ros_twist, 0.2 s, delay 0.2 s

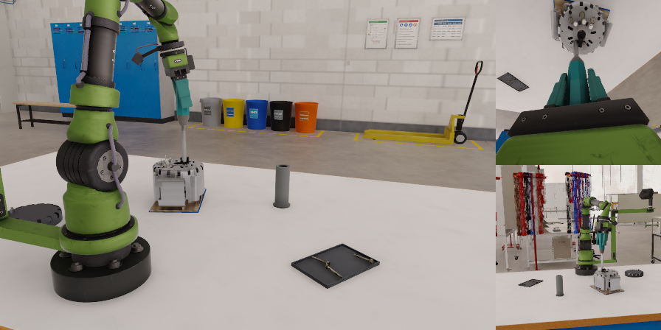R 399 38 279, 13 -17 -98, 78 63 0, 36. Camera -504 -452 383, 91 31 -26, 33 -94 1

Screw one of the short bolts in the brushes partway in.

twist: {linear: {x: 0.003, y: 0.001, z: 0.000}, angular: {x: 0.00, y: 0.00, z: 0.00}}
gripper: {position: 0.026}
